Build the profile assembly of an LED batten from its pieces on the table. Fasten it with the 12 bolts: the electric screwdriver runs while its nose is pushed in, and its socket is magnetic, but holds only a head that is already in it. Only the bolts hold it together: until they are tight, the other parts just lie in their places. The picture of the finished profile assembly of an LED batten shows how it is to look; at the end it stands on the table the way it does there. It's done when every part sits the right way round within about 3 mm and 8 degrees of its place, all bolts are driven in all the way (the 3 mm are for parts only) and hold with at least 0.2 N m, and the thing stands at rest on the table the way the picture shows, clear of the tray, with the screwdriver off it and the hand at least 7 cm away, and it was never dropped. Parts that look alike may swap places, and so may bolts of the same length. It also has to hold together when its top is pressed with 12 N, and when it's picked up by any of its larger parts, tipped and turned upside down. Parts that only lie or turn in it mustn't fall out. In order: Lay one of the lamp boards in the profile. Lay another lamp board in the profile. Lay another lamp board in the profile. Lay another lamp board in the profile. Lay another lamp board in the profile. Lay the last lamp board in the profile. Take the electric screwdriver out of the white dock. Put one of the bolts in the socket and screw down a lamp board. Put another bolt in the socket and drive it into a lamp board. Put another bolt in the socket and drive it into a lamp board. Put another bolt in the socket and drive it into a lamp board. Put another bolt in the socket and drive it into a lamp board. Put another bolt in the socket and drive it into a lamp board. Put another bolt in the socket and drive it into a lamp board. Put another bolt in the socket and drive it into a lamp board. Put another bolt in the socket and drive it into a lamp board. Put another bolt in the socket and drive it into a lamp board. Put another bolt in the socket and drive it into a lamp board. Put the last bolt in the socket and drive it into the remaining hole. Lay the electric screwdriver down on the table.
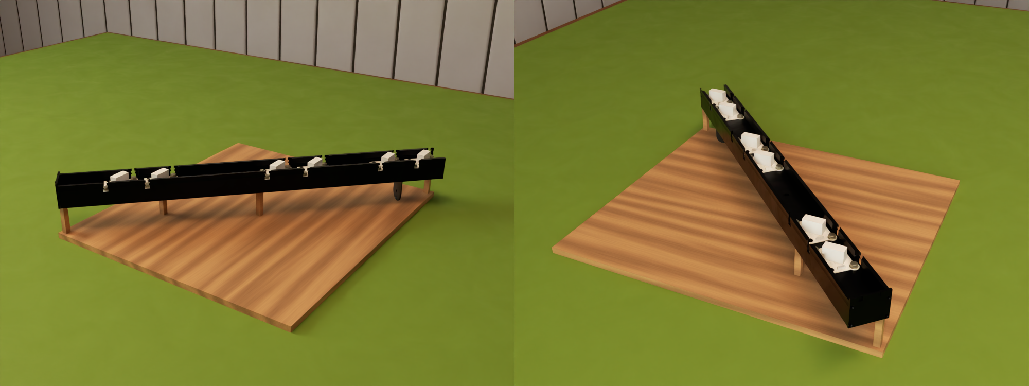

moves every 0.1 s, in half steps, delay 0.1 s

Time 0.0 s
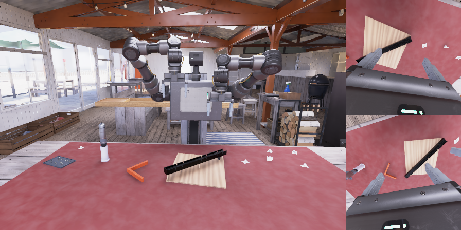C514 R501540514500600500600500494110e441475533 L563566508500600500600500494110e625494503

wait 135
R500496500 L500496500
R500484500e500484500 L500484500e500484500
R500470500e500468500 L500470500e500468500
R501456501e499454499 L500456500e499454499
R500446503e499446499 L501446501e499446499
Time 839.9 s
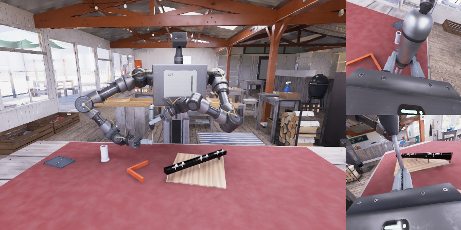C514 R469609517597500477477500403003e364555536 L465578517412548498497500600036e580575509

hold
R500502500
hold
R500500500
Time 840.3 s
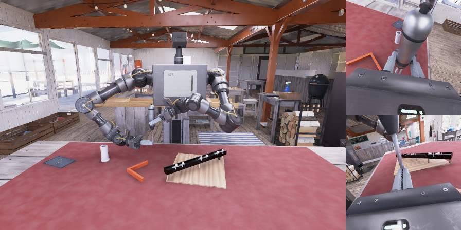C514 R469610517597500477477500403003e365556536 L465579517412548498497500600036e580575509

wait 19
R500500500500500500515
R500500500500500500508
hold
R501500501500500500497
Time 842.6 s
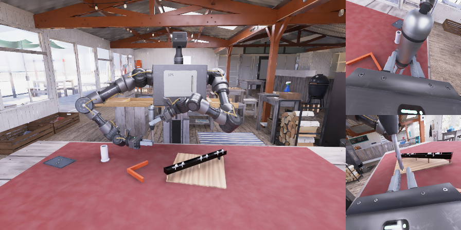C514 R469610517597500477477500403010e365556536 L465579517412548498498500600036e580575509

hold
hold
R499500501500500500497
R491500502 L501490501
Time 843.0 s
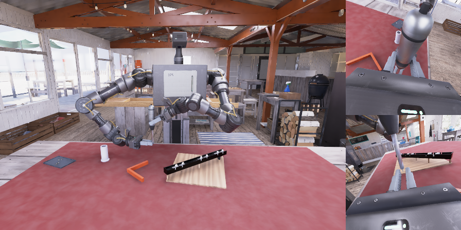C514 R469610517597500477477500403014e365556536 L465579517412548498498500600036e580575509

R481500503 L501480501
R467500508500500500509 L500474500
R461500511 L500478500
R471500507 L501486501
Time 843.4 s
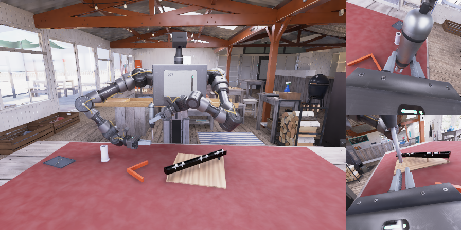C514 R463610518597500477477500403013e362553538 L465575517412548498498500600036e579572507

R487498504500500500497
hold
hold
L500498500
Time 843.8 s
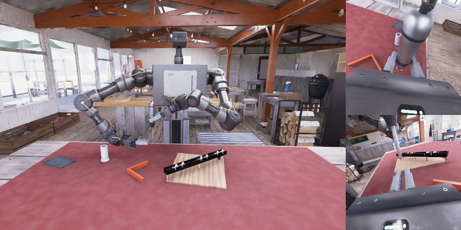C514 R461610519597500477477500403010e362552539 L465574517412548498498500600036e579571506

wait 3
R503500500500500500504
hold
hold
R500500500500500500497
